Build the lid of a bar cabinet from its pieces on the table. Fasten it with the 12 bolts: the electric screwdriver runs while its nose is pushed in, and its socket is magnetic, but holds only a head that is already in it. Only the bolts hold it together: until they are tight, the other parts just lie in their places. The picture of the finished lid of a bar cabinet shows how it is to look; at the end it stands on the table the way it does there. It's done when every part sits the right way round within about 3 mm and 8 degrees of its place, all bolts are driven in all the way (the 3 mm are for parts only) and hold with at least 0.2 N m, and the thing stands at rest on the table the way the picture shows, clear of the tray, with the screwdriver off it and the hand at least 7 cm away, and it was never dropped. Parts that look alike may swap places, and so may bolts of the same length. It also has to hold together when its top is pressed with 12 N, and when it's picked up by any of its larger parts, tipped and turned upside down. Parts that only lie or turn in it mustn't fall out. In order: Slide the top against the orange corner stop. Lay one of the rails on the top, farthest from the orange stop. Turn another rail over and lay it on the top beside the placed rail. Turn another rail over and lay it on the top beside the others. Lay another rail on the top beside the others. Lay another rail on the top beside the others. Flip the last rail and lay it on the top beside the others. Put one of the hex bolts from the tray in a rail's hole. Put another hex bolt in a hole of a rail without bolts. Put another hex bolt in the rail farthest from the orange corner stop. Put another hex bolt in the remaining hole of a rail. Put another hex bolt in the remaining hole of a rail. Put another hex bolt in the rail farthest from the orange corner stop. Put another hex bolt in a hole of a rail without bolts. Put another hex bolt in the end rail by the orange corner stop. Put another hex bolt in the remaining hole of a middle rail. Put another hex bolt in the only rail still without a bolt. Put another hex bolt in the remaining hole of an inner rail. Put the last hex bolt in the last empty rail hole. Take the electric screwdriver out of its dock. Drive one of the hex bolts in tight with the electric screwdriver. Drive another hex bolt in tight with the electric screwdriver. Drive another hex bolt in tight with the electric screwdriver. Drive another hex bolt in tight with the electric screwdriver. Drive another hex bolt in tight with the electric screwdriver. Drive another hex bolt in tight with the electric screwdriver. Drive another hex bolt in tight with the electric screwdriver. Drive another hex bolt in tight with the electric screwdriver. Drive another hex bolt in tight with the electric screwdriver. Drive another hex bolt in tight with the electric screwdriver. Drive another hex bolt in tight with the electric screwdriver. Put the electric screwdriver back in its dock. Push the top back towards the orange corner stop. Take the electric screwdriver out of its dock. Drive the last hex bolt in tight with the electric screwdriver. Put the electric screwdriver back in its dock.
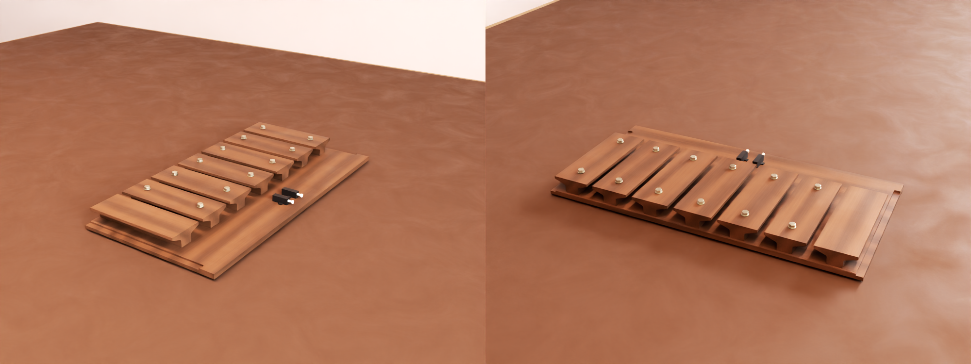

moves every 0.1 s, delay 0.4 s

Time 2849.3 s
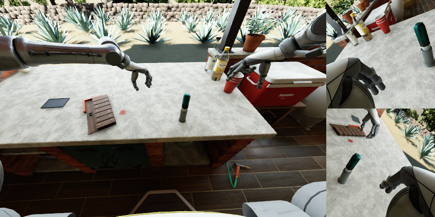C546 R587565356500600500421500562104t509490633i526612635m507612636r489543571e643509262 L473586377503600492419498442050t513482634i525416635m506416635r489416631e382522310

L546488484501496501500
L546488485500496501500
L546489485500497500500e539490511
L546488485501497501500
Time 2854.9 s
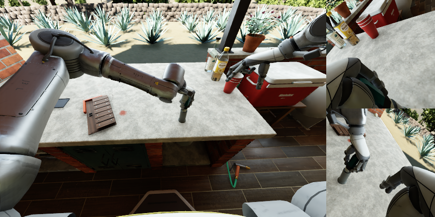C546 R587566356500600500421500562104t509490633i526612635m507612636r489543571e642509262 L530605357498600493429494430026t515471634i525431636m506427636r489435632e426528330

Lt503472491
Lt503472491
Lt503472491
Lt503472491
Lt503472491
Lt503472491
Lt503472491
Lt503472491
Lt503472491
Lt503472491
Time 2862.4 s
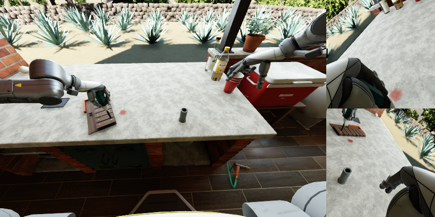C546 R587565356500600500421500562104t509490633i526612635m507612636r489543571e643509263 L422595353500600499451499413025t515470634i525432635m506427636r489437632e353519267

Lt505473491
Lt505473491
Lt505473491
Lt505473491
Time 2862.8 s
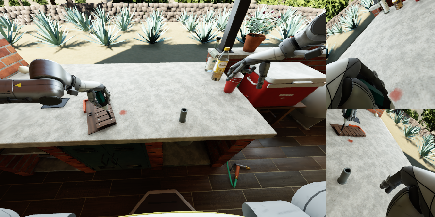C546 R587565356500600500421500562104t509490633i526612635m507612636r489543571e643509263 L422595353500600499451499413025t515470634i525432635m507427636r489437632e353519267

Lt505473491
Lt505473491
Lt505473491
Lt505473491
Lt505473491
Lt504473491
Lt504473491
Lt504473491
Lt504473491
Lt504473491
Lt504473491
Lt504473491
Lt504473491
Lt504473491
Lt504473491
Lt504473491
Lt504473491
Lt504473491
Lt504473491
Lt504473491
Lt504473491
Lt504473491
Lt504473491
Lt504473491
Lt504473491
Lt504473491
Lt504473491
Lt504473491
Lt504473491
Lt504473491
Lt504473491
Lt504473491
Lt504473491
Lt504473491
Lt504473491
Lt504473491
Lt504473491
Lt504473491
Lt504473491
Lt504473491
Lt504473491
Lt504473491
Lt504473491
Lt504473491
Lt504473491
Lt504473491
Lt504473491
Lt504473491m500515494
Lt504473491
Lt504473491
Lt504473491
Lt504473491
Lt504473491
Lt505473491
Lt505473491
Lt505473491
Lt505473491
Lt505473491
Lt505473491
Lt505473491
Lt505473491
Lt505473491
Lt505473491
Lt505473491m499515494
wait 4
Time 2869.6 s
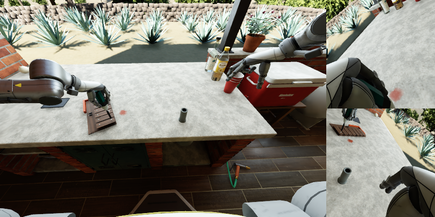C546 R587565356500600500421500562104t509490633i526612635m507612636r489543571e643509263 L422595353500600499451499413025t515470634i525432635m507427636r489437632e353519267

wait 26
L500499499
L501500497502500501500
L502501495503499502500
L502501495
L501500496501500501500
L501500497501501501500
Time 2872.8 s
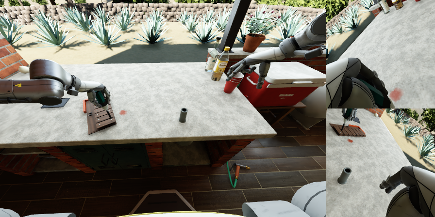C546 R587565356500600500421500562104t509490633i526612635m507612636r489543571e643509263 L422595353500600499451499413025t515470634i525432635m506427636r489437632e353519267

L501500498501500501500
L501500499
L501499499501500500500
hold
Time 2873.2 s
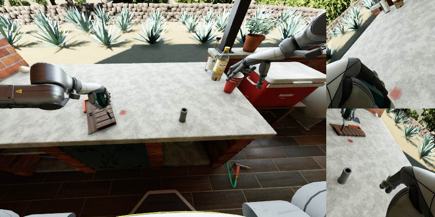C546 R587565356500600500421500562104t509490633i526612635m507612636r489543571e643509263 L422596351497600502452500412025t515470634i525432635m506427636r489437632e352520266

hold
hold
hold
hold
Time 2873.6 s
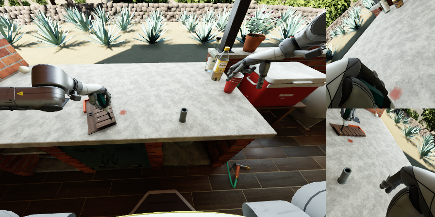C546 R587565356500600500421500562104t509490633i526612635m507612636r489543571e643509263 L423597351497600503452501412025t515470634i525432635m506427636r489437632e352521266

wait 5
Lm499515493
hold
hold
hold
Lt505473491
Lt505473491
Lt505473491
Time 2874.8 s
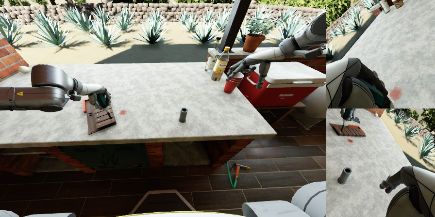C546 R587565356500600500421500562104t509490633i526612635m507612636r489543571e643509263 L423597351497600503452501412024t515471634i525432635m506428636r489437632e352521266

Lt505473491
Lt505473491
Lt505473491
Lt504473491
Lt504473491
Lt504473491
Lt504473491m501514494
Lt504473491
Lt504473491
Lt504473491
Lt504473491
Lt504473491
Lt504473491
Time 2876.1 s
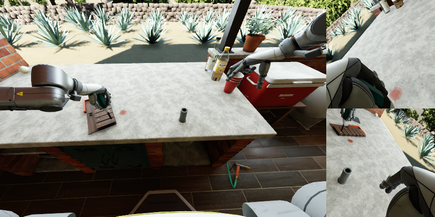C546 R587565356500600500421500562104t509490633i526612635m507612636r489543571e643509263 L423597351497600503452501412025t515471634i525432635m507428635r489437632e352521266

Lt504473491
Lt504473491
Lt504473491
Lt504473491
Lt504473491
Lt504473491
Lt504473491
Lt504473491
Lt504473491
Lt504473491
Lt504473491
Lt504473491
Lt504473491
Lt504473491
Lt504473491
Lt504473491
Lt504473491
Lt504473491
Lt504473491
Lt504473491
Lt504473491
Lt505473491
Lt505473491
Lt505473491
Lt505473491
Lt505473491
Lt505473491
Lt505473491
Lt505473491
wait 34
Lt505472491
hold
hold
hold
hold
hold
Li498514495
hold
hold
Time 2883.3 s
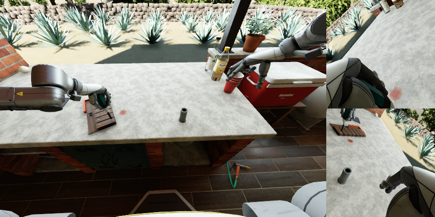C546 R587565356500600500421500562104t509490633i526612635m507612636r489543571e643509263 L423597351497600503452501412025t515471634i525432635m507428635r489437632e352521266

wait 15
Lt506472490
hold
Lt506472490
hold
hold
hold
hold
Lt506472490
Lt506472490
Lt506472490
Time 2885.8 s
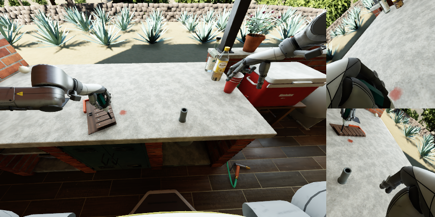C546 R587565356500600500421500562104t509490633i526612635m507612636r489543571e643509263 L423597351497600503452501412024t515471634i526432635m507428636r489437632e352521266

Lt506472490
Lt506472490
Lt506472490
Lt506472490
Lt506472490
Lt507472490
Lt507472490
Lt507472490
Lt507472490i497514495
Lt507472490
Lt507472490
Lt507472490
Lt507472490
Lt507472490
Lt507472490
Lt507472490
L499498498t507472490
L498498497t507472490
Lt507472490
Lt507472490
Lt507472490
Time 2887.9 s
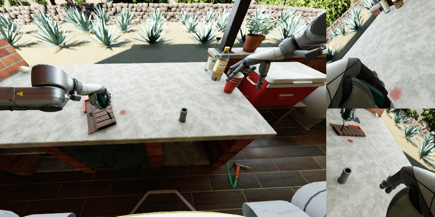C546 R587565356500600500421500562104t509490633i526612635m507612636r489543571e643509263 L423597351497600503452501412025t515471634i525432635m507428636r489437632e352521266

Lt507472490
Lt507472490
Lt507472490
Lt507472490
Lt507472490
Lt507472490
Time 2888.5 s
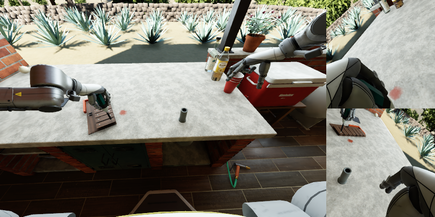C546 R587565356500600500421500562104t509490633i526612635m507612636r489543571e643509263 L422597351497600503452501412025t515471634i525432635m507428636r489437632e352521265

Lt507472490
Lt507472490
Lt507472490
Lt507472491m499514495
Lt507472491
Lt507472490
Lt507472490
Lt507472490
Lt507472490
Lt507472490
Lt506472490
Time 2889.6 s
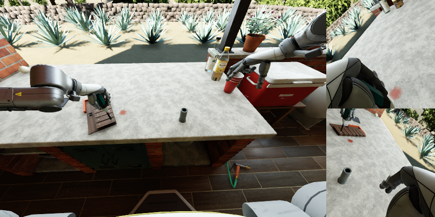C546 R587565356500600500421500562104t509490633i526612635m507612636r489543571e643509263 L422597351497600503452501412025t515471634i525432635m506428636r489437632e352521265

Lt506472490
Lt506472490
Lt506472490
Lt506472490
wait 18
L501499498
L502499498
L501499498
L500500499
L500500499
L500500499
Lm500514494
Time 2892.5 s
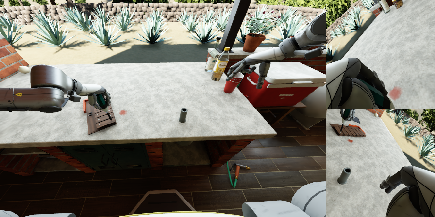C546 R587565356500600500421500562104t509490633i526612635m507612636r489543571e643509263 L423597351497600503452501412025t515470634i525432635m506428636r489437632e352521266

L500501499
hold
Lt505473491
hold
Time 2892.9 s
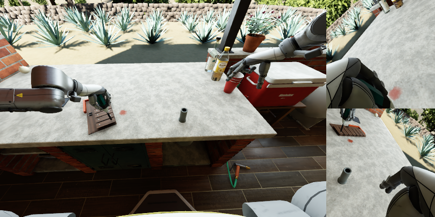C546 R587565356500600500421500562104t509490633i526612635m507612636r489543571e643509263 L423597351497600503452501412025t515470634i525432635m506428636r489437632e352521266

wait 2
Lt505472491
Lt505472491
Lt504472491
Lt504472491
Lt504472491
Lt504472491
Lt504472491
Lt504472491
Lt504472491
Lt504472491
Lt504472491
Lt504472491
Lt504472491
Lt504472491
Lt504472491
Lt504472491
Lt504472491
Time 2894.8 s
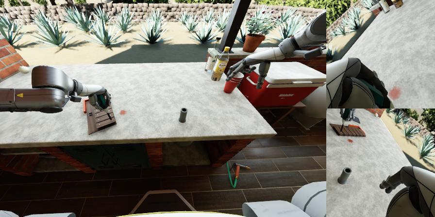C546 R587565356500600500421500562104t509490633i526612635m507612636r489543571e643509263 L423598351497600503452501412025t515471634i525432635m506428636r489437632e352521266

Lt504472491
Lt504472491
Lt504472491
Lt504472491
Lt504472491
Lt504472491
Lt503472491
Lt503472491
Lt503472491i498514496
Lt503472491
Lt503472491
Lt503472490i498514495
Lt503472490
Lt503472491
Lt503472490
Lt503472490
Lt503472490
Lt503472491
Lt503472491
Lt503472491
Lt503472490
Lt503472490
Lt503472491
L500502499t503472491
L499503499t503472491
L499503499t502472490
L499503499t502472490
L499503499t502472490m500513495
L499503499t502472490
Lt502472490
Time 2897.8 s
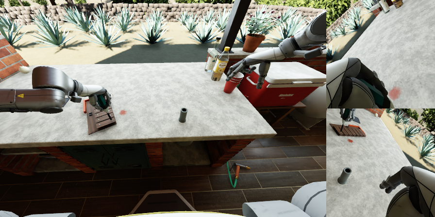C546 R587565356500600500421500562104t509490633i526612635m507612636r489543571e643509263 L423598351497600503452501412024t515471634i525432635m506428636r489437632e352521266

L499502499t502472490
Lt502472490
Lt502472490
L499502499t502472490
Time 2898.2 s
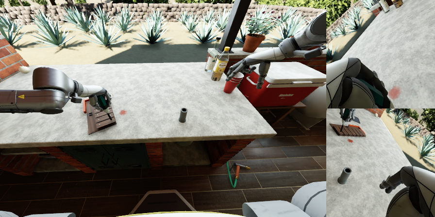C546 R587565356500600500421500562104t509490633i526612635m507612636r489543571e643509263 L423599351497600503452501412024t515471634i525432635m506428635r489437632e352522266

Lt502472491
L499502499t502472491
Lt502472491
Lt502472490
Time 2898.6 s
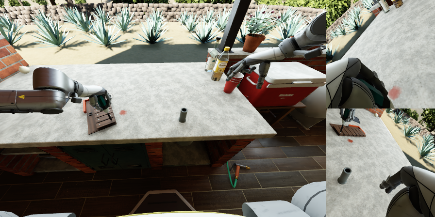C546 R587565356500600500421500562104t509490633i526612635m507612636r489543571e643509263 L423599351497600503452501412024t515471634i525432635m506428635r489437632e352522266

Lt502472490
Lt502472490
Lt502472490
Lt502472491
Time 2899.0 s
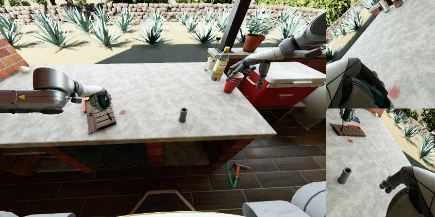C546 R587565356500600500421500562104t509490633i526612635m507612636r489543571e643509263 L422599351497600503452501412025t515471634i525432635m506428635r489437632e352522267

Lt502472491
Lt502472490
Lt501472490
Lt501472490
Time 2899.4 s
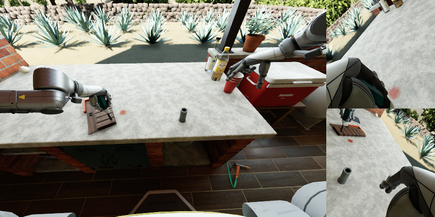C546 R587565356500600500421500562104t509490633i526612635m507612636r489543571e643509263 L422599351497600503452501412024t515471634i525432635m506428635r489437632e352522267

Lt501472490
Lt501472490
Lt501472491
Lt501472491
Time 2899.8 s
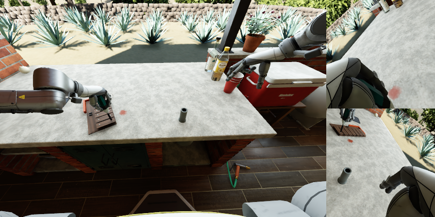C546 R587565356500600500421500562104t509490633i526612635m507612636r489543571e643509263 L422599351497600503452501412024t515471634i525432635m506428635r489437632e352522267

Lt501472490
Lt501472490
Lt501472490
Lt501472490
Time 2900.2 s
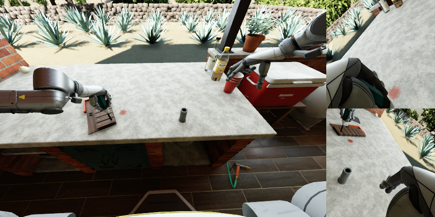C546 R587565356500600500421500562104t509490633i526612635m507612636r489543571e643509263 L422599351497600503452501412024t515471634i525432635m506428635r489437632e352522267

Lt501472490
Lt501472491
Lt501473491
Lt501473490
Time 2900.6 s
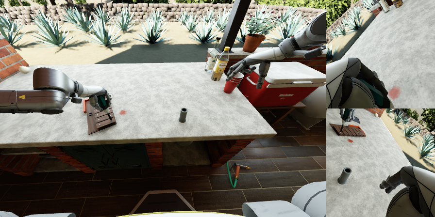C546 R587565356500600500421500562104t509490633i526612635m507612636r489543571e643509263 L422599351497600503452501412024t515471634i525432635m506428635r489437632e352522267

Lt501472490
Lt501472490
Lt501472491
Lt501472491
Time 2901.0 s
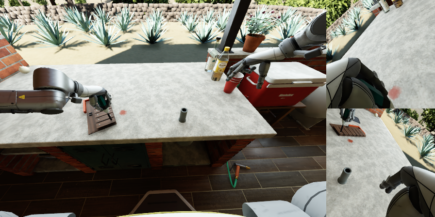C546 R587565356500600500421500562104t509490633i526612635m507612636r489543571e643509263 L422599351497600503452501412024t515471634i525432635m506428635r489437632e352522267

Lt501472491
Lt500472490
Lt500472490
Lt500472490
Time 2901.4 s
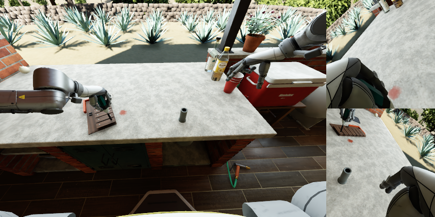C546 R587565356500600500421500562104t509490633i526612635m507612636r489543571e643509263 L423599351497600503452501412024t515471634i525432635m506428635r489437632e352522267

Lt500472490
Lt500472490
Lt500473491
Lt500473491
